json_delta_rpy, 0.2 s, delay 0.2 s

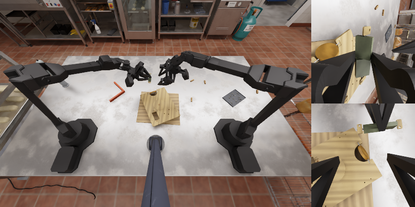R 344 -26 943, 10 53 -84, 99 -8 7, 66. L 382 43 918, 2 -82 -57, -6 -57 82, 20. Head 0 60. Camera -93 0 1412, 50 0 -87, 0 -100 0

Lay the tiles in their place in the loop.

{"right": {"position": {"x": 0.1, "y": 0.1, "z": -0.3}}, "left": {"position": {"x": -9.6, "y": -13.4, "z": -1.2}, "rotation": {"roll": -0.5, "pitch": -0.9, "yaw": -1.7}, "grip": 0.15}}
